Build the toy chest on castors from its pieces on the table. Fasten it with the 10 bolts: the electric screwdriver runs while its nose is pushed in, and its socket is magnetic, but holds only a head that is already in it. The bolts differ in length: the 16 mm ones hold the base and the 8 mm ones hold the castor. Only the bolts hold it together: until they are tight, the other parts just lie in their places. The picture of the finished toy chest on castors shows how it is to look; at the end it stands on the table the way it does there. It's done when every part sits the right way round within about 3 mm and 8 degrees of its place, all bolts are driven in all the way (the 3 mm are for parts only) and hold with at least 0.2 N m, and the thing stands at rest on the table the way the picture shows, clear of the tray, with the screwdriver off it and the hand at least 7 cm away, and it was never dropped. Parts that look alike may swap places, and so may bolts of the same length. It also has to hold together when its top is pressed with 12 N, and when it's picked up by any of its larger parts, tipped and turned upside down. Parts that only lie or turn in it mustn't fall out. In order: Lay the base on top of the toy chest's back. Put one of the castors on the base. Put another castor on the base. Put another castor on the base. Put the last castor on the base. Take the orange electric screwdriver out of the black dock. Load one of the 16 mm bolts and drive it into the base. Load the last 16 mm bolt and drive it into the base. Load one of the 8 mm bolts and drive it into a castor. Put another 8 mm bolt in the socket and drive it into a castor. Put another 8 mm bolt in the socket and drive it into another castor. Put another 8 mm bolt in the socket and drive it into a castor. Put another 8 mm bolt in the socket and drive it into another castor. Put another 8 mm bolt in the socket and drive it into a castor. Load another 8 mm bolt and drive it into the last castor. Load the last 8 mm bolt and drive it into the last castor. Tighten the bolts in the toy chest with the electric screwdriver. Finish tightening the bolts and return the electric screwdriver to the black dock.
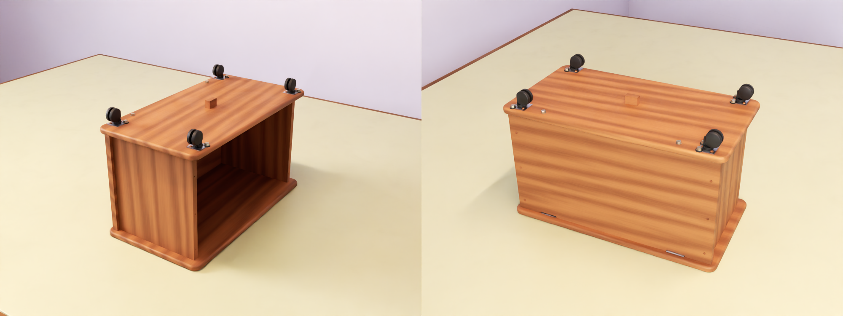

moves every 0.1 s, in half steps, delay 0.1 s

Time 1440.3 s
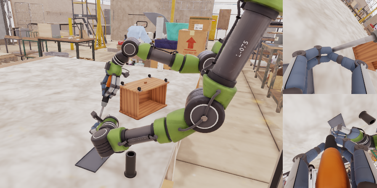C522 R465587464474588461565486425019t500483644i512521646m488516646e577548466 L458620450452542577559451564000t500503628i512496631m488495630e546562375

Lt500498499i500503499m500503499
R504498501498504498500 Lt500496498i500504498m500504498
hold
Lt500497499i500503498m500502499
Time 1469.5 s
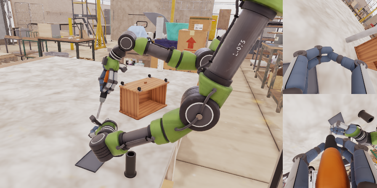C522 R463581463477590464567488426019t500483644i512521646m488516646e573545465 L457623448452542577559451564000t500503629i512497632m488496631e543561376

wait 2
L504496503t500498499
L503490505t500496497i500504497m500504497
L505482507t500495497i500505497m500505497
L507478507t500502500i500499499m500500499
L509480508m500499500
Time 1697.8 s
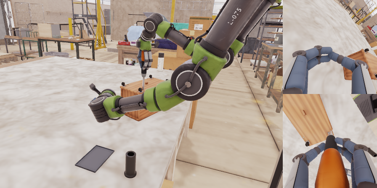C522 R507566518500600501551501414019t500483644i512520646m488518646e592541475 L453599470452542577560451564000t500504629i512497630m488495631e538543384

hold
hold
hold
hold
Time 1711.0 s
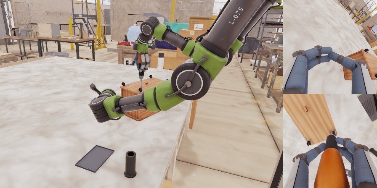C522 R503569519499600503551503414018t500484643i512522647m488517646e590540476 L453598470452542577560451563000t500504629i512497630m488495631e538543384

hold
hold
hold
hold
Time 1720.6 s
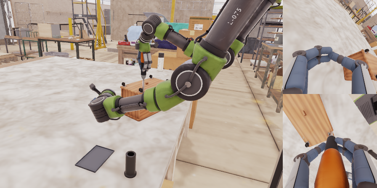C522 R506568516503600505550503414020t500484645i512521647m488520647e592541473 L453599470452542577560451564000t500504629i512497630m488495631e538543384

R504526501
R504532503
R504528501
R502526500498500500500t500521490
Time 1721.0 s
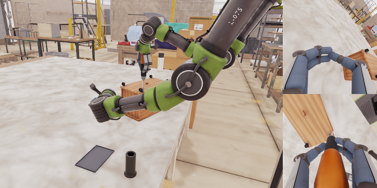C522 R507569516503600506551504414019t500484645i512520647m488520646e592541473 L453598470452542577560451563000t500504629i512497630m488495631e538543384

hold
R502526500m500483494
hold
hold
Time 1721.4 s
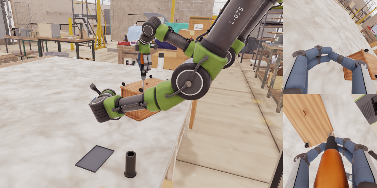C522 R506569516503600505551503414019t500484645i512521647m488520646e592541474 L453598470452542577560451563000t500504629i512497630m488495631e538543384

hold
hold
hold
R506518499
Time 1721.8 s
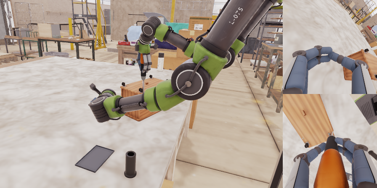C522 R506569516503600505551503414019t500484645i512521647m488520646e592541474 L453598470452542577560451563000t500504629i512497630m488495631e538543384

R506472499
R506426499
R504414503
R501430506
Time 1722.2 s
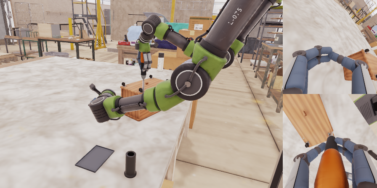C522 R506566516503600505551503414020t500484645i512520647m488520647e591541474 L453599470452542577560451564000t500504629i512497630m488495631e538543384

R497472514
R490502520
R488522520
R487532516
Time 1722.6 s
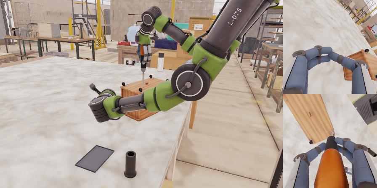C522 R506559518503600505551503414020t500484645i512520647m488520647e588539476 L453598470452542577560451563000t500504629i512497630m488495631e539543384

R493532507
R496526499
R501516496
R501508494i500482493
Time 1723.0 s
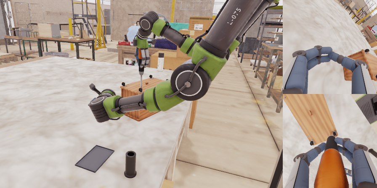C522 R503564520503600505551502414020t500484645i512520647m488520647e588539476 L453599470452542577560451564000t500504629i512497630m488495631e538543384

hold
hold
R502498500
hold
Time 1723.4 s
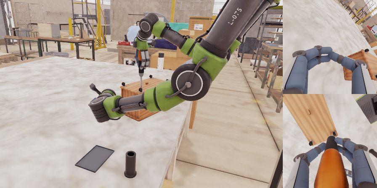C522 R503566520503600505551503414020t500484645i512520647m488520647e588539476 L453598470452542577560451564000t500504629i512497630m488495631e538543384

hold
hold
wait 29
R505498495
R505500493
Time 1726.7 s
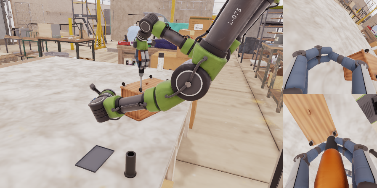C522 R503566520503600505551503414020t500484645i512520647m488520647e588539476 L453599470452542577560451564000t500504629i512497630m488495631e538543384

R505504493
R505506497
R504508499
R502510498
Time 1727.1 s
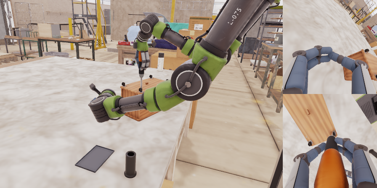C522 R504567519503600505551503414020t500484645i512520647m488520647e589540475 L453599470452542577560451564000t500504629i512497630m488495631e538543384

R502514498
R500522498t500520490
R502528498
R502530500
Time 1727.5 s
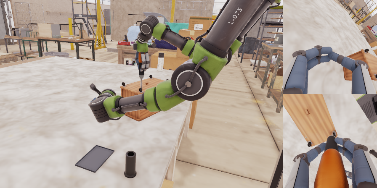C522 R504569519503600505551503414019t500484645i512521647m488520646e589540475 L453598470452542577560451563000t500504629i512497630m488495631e538543384

R504528501
R504526499
hold
hold
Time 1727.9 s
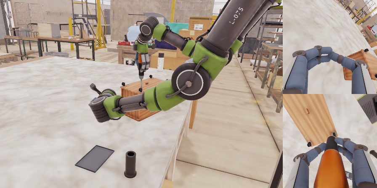C522 R504569519502600505551503414019t500484644i512520646m488521646e589540475 L453598470452542577560451563000t500504629i512497630m488495631e538543384

hold
hold
Rt500520491
R504508499
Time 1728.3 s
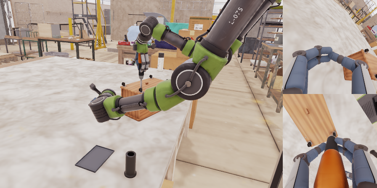C522 R503569519503600505551503414019t500484644i512520646m488521646e589539475 L453598470452542577560451563000t500504629i512497630m488495631e538543384

R506458501
R506418501
R508412500
R513438494
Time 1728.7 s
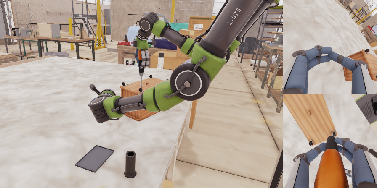C522 R503562519503600505551503414019t500484645i512520646m488521647e588539476 L452599470453542577560451564000t500504629i512497630m488495631e538543384

R523480488
R527508485
R523528486
R514534489
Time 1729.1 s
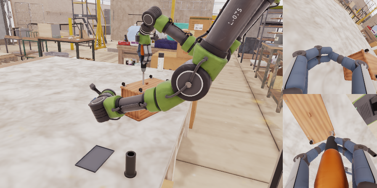C522 R507559518503600505551503414019t500484645i512520646m488521647e588539475 L453598470452542577560451563000t500504629i512497630m488495631e539543384

R508532491
R503524494
R503514496
R502508498
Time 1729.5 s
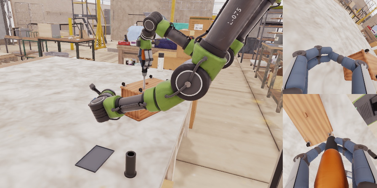C522 R508565516503600505551503414019t500484645i512520646m488521647e592541474 L453599470452542577560451564000t500504629i512497630m488495631e538543384

hold
hold
hold
hold
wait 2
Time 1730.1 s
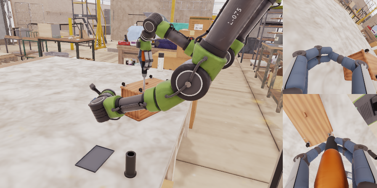C522 R508566516503600505551503414019t500484645i512520647m488521647e592541474 L453599470452542577560451564000t500504629i512497630m488495631e538543384

hold
hold
hold
hold
hold
Rt500521490
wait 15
Ri500483494
hold
hold
hold
hold
hold
hold
R500498500
R496500499
R494504501
R498508500
R502508498
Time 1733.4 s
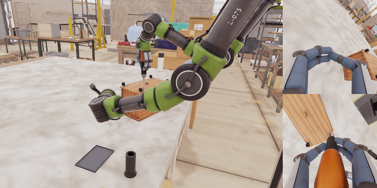C522 R507566516503600505551503414019t500484645i512520647m488521647e592541474 L453599470452542577560451564000t500504629i512497630m488495631e538543384

R504508499
R504510501
R504516501
R504524499
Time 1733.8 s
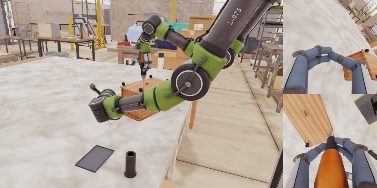C522 R507568516503600505551503414019t500484644i512520647m488521647e592541474 L453598470452542577560451563000t500504629i512497630m488495631e538543384

R504528499
R504526499
R504524499
R504524499
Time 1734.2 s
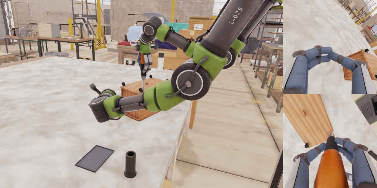C522 R507569516502600505551503414019t500484644i512520646m488521646e593541474 L453598470452542577560451563000t500504629i512497630m488495631e538543384

hold
hold
hold
R506494499
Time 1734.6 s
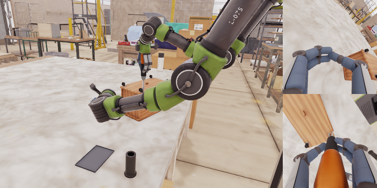C522 R507569516502600505551503414019t500484644i512520646m488521646e592541474 L453598470452542577560451563000t500504629i512497630m488495631e538543384

R506440499
R502406498
R499402496
R497432493
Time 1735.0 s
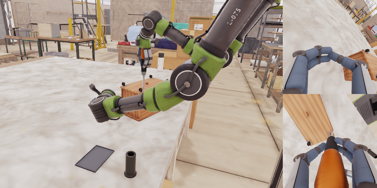C522 R507561517503600505551503414019t500484644i512520647m488521647e591541474 L453599471453542577560451564000t500504629i512497630m488495631e538543384

hold
hold
hold
R502496500
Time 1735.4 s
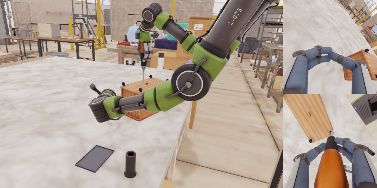C522 R506555516503600505551503414019t500484644i512520647m488521647e587539475 L453598470452542577560451564000t500504629i512497630m488495631e538543384

hold
hold
hold
hold
hold
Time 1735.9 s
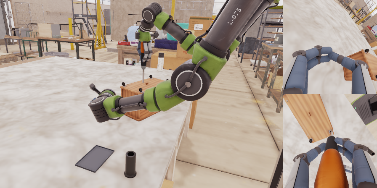C522 R506555516503600505551503414019t500484644i512520647m488521647e587539475 L453598470452542577560451564000t500504629i512497630m488495631e538543384

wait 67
Ri500482493
hold
hold
hold
hold
hold
hold
hold
hold
hold
hold
hold
hold
hold
hold
hold
hold
hold
hold
hold
hold
hold
hold
hold
hold
hold
hold
hold
hold
hold
hold
hold
hold
hold
hold
hold
hold
hold
hold
hold
hold
hold
hold
hold
hold
hold
hold
hold
hold
hold
hold
hold
hold
hold
R506496503500502500500
R512496511500504500500
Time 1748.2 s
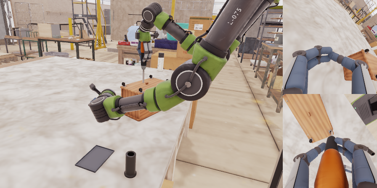C522 R506555516503600505551503414019t500484644i512520647m488521647e587539475 L453599470452542577560451564000t500504629i512497630m488495631e538543384

R525498527500512500500
R541500549500518502500
R558498568500526502500
R571496587500532502500
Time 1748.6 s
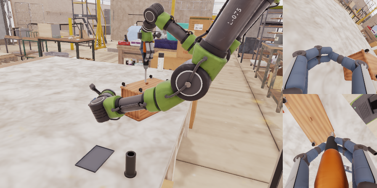C522 R510555521503600505544503410019t500484644i512520647m488521647e589539476 L453599470452542577560451563000t500504629i512497630m488495631e538543384

R581496595500538502500
R589500599500538502500
R589500597500538502500
R587496596500538502500
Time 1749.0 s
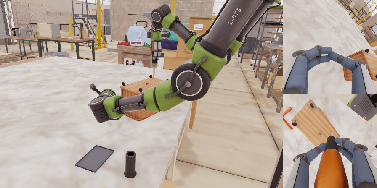C522 R524555537502600503524503403019t500484644i512520647m488521647e593541481 L453599470452542577560451563000t500504629i512497630m488495631e538543384

R583494596500538502500
R581496599500540502500
R575498596500538500500
R572498591500534500500
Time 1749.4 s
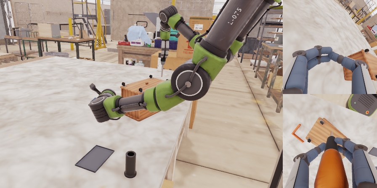C522 R538555554501600502501502400019t500484644i512520647m488521647e597541487 L453598470452542577560451563000t500504629i512497630m488495631e538543384

R563496575500528500500
R549494554500522502500
R531492530500514500500
hold
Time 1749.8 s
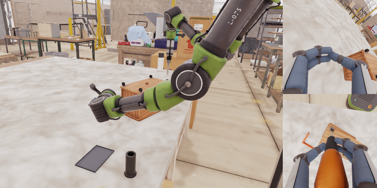C522 R548555566501600501485501401019t500484644i512520647m488521647e599539493 L453598470452542577560451564000t500504629i512497630m488495631e538543384

hold
hold
hold
hold
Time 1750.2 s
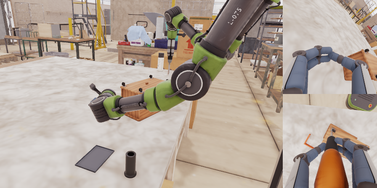C522 R549555567502600501483501401019t500484644i512520647m488521647e599539494 L453599470452542577560451564000t500504629i512497630m488495631e538543384

hold
hold
hold
hold
hold
hold
hold
hold
hold
hold
hold
hold
hold
hold
hold
hold
hold
hold
hold
hold
hold
hold
hold
hold
hold
hold
hold
hold
hold
hold
hold
hold
hold
hold
hold
hold
hold
hold
hold
hold
hold
hold
hold
hold
hold
hold
hold
hold
hold
hold
hold
hold
hold
hold
hold
hold
hold
hold
hold
hold
hold
hold
hold
hold
hold
hold
hold
hold
hold
hold
hold
hold
hold
hold
hold
hold
hold
hold
hold
hold
hold
hold
hold
hold
hold
hold
hold
hold
hold
hold
hold
hold
hold
hold
hold
hold
hold
hold
hold
hold
hold
hold
hold
hold
hold
hold
hold
hold
hold
hold
hold
hold
hold
hold
hold
hold
hold
hold
hold
hold
hold
hold
hold
hold
hold
hold
hold
hold
hold
hold
hold
hold
Rt500520491
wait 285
R500502498
R496524501502500498500
R493546503505500497500
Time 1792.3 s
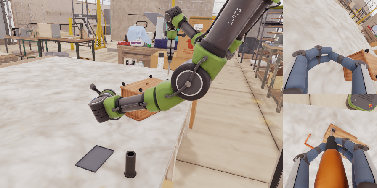C522 R549555567502600501483501401019t500484644i512520647m488521647e599539494 L453598470452542577560451564000t500504629i512497630m488495631e538543384

R494552501
R496544497
R501530496
R501518494
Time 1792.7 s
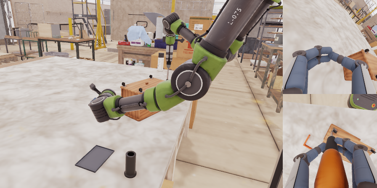C522 R548564568503600503483504401019t500484644i512520647m488521647e600540492 L453599470452542577560451564000t500504629i512497630m488495631e538543384

R501510494
hold
hold
hold
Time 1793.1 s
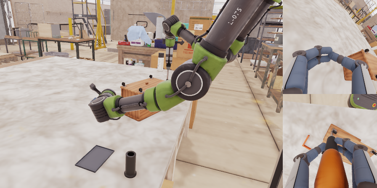C522 R548566567503600503484504401019t500484644i512520647m488521647e601541491 L453599470452542577560451564000t500504629i512497630m488495631e538543384

hold
hold
R502496498
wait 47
R503498496
R505500495
R507500495
R505500497
R505502497
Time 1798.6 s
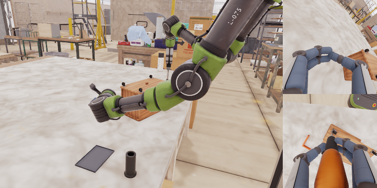C522 R548567567503600503483504401019t500484644i512520647m488521647e602541490 L453599470452542577560451564000t500504629i512497630m488495631e538543384

R503504496
R503510496
R502516498
R502522498
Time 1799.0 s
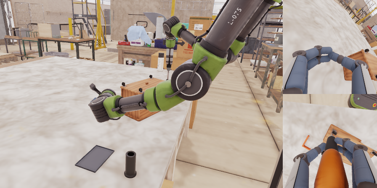C522 R549568567503600503484504401019t500484644i512520647m488521647e602541490 L453598470452542577560451564000t500504629i512497630m488495631e538543384

R502522498
R502520498
Ri500483494
hold
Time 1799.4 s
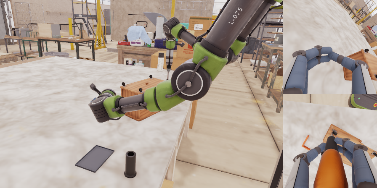C522 R549569567503600504484504401019t500484644i512520646m488521647e602541490 L453598470452542577560451563000t500504629i512497630m488495631e538543384

R504512499
R504470499
R504422499
R507410497
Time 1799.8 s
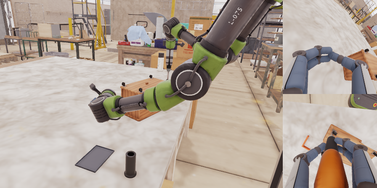C522 R549569567503600503484504401019t500484644i512520646m488521647e602541490 L453599470452542577560451563000t500504629i512497630m488495631e538543384

R509428496
R519470487
R525500485
R524522482
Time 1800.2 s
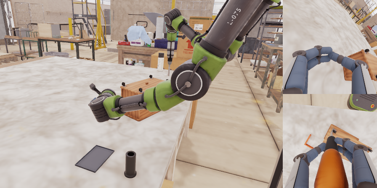C522 R550557567503600503484504401019t500484645i512520647m488521647e600540492 L453598470452542577560451564000t500504629i512497630m488495631e538543384

R517532487
R508534489
R503528493
R501520494
